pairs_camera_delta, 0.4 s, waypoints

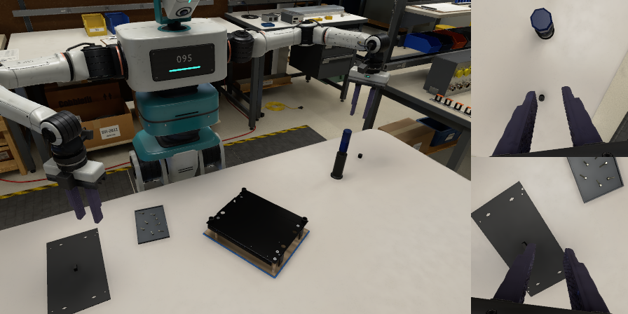R -379 151 835, -3 82 57, 97 16 -18, 40. L 470 -167 1226, -2 83 56, -84 -32 44, 36. Base. Camera 782, 2 -82 -57

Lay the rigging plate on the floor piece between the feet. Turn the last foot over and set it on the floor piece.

R: position x=-22 y=+37 z=+10 rotation rx=-0.5 ry=+14.8 rz=+10.3 | L: position x=+59 y=+19 z=+58 rotation rx=+0.1 ry=+0.3 rz=-0.4 | base forward=+0 left=+0 turn_left=+0.0
